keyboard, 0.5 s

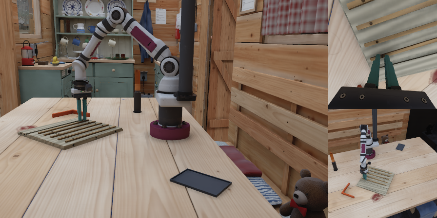R -368 353 1341, 0 100 0, -84 0 -54, 11. Camera 1149, 1 22 98, 100 -2 0

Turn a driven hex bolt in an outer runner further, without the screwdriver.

> e12 z4
